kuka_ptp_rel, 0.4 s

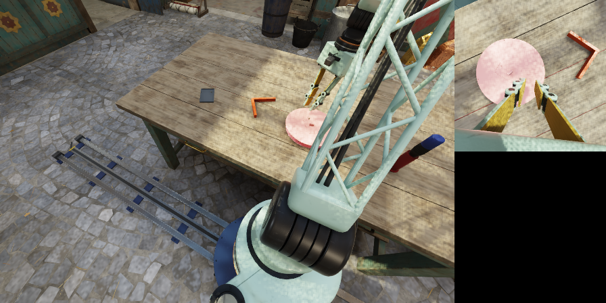R joints 57 31 116 9 42 29, 395 -493 103, 0 20 -98, 100 -5 -1, 27. Torso joints 6. Base. Camera 41 173 664, 48 -29 -83, -51 -86 0

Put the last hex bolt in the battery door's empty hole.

PTP_REL {A1 -7.33, A2 -1.78, A3 0.98, A4 1.69, A5 -2.26, A6 14.28}
